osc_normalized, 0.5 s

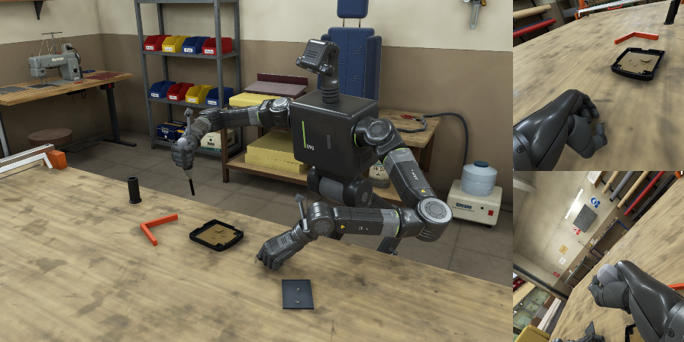R 550 -132 270, 5 100 0, 100 -5 0, 0, tips 36 65 102, 20 37 70, 6 35 70, -9 30 66, -21 29 65. L 493 162 -3, -19 -36 -91, -91 42 2, 4, tips 18 -34 106, 18 -62 108, 6 -43 74, -10 -40 66, -22 -40 59. Base. Camera 1239 922 734, -62 -69 -39, -74 67 -2

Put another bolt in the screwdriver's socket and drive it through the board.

[0.000, 0.000, 0.000, 0.000, 0.000, 0.000, 1.00, 0.000, 0.000, 0.000, 0.000, 0.000, 0.000, 0.000, 0.000, 0.000, 0.000, 0.000, 0.000, 0.000, 0.000, 0.000, 0.000, 0.000, 0.000, 0.000, 0.000, 0.000, 1.00, 0.000, -0.024, 0.000, 0.007, 0.056, -0.001, 0.000, 0.000, 0.000, 0.000, 0.000, 0.000, 0.000, 0.000, 0.000, 0.000, 0.000, 0.000]
